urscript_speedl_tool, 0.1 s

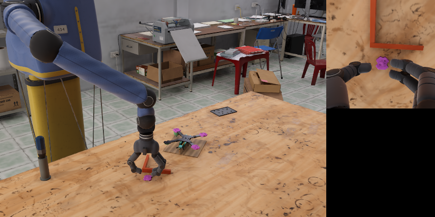R -73 866 1347, -1 100 1, 99 1 -13, 42, tips 0 -33 159, 15 32 160, -15 32 160. Base. Camera 893, 0 38 93, 100 0 0

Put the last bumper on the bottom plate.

speedl(in_tool([-0.004, 0.012, 0.058, 0.00, 0.00, 0.00]), a=5)
rq_move(184)
set_thumb([0.000, 0.000, 0.000])
set_index([0.000, 0.000, 0.000])
set_middle([0.000, 0.000, 0.000])
set_base([0.000, 0.000, 0.00])
